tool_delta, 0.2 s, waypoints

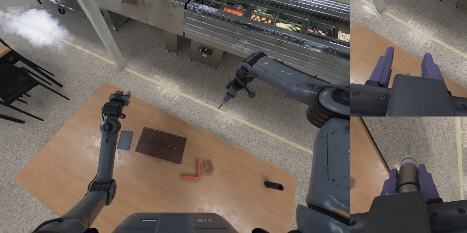R 335 644 393, -1 100 1, 60 0 80, 34. L -316 618 406, -11 56 82, 98 17 1, 50. Base. Head 0 68. Camera 947, 0 93 38, 100 0 0

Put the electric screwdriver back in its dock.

R501500499500500500466 L501500499 B494503457
